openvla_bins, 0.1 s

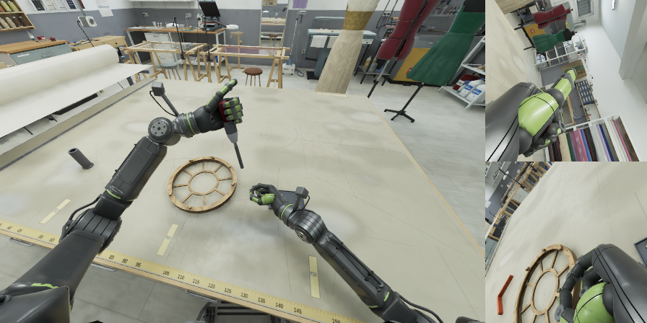R 22 109 577, -96 -5 28, 27 -44 85, 0, tips 19 41 106, 19 53 107, 7 45 62, -10 43 56, -22 41 51. L 5 -144 401, 86 1 -50, -43 54 -73, 0, tips 65 -96 79, 22 -36 70, 5 -34 70, -11 -34 70, -29 -46 76. Base. Head 0 45. Camera 1365, 0 -70 -71

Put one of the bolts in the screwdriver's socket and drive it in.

126 120 123 131 131 127 0 128 128 128 128 128 128 128 128 128 128 128 128 128 128 128 128 128 128 128 128 128 0 128 128 128 128 128 128 128 128 128 128 128 128 128 128 128 128 128 128 128 128
